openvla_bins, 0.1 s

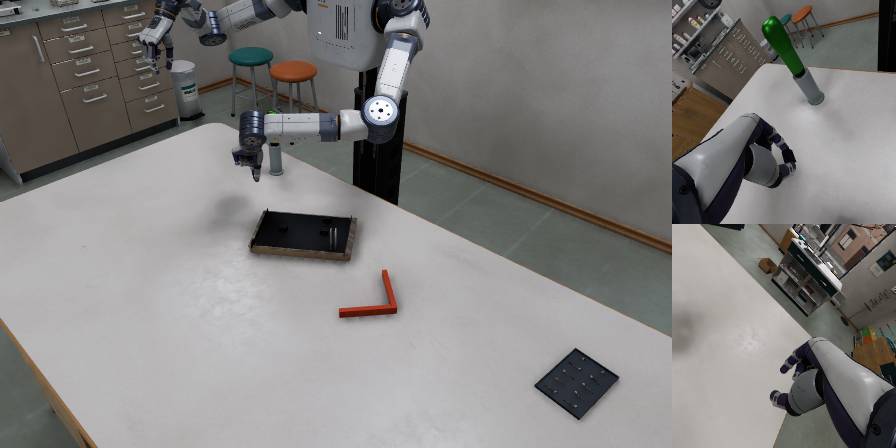R -510 -460 1508, 0 81 58, -54 49 -69, 17, tips 15 24 125, 15 69 126, 6 44 74, -10 40 66, -21 39 59. L -235 -143 1494, 1 81 59, 39 54 -75, 7, tips 15 -32 124, 16 -63 125, 7 -45 62, -10 -43 56, -22 -42 51. Base. Camera 856, 0 -81 -59

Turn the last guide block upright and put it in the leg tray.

128 128 128 128 128 128 45 128 128 128 128 128 128 128 128 128 128 128 128 128 128 128 136 132 118 128 110 115 0 128 128 128 128 128 128 128 128 128 128 128 128 128 128 128 128 128 128
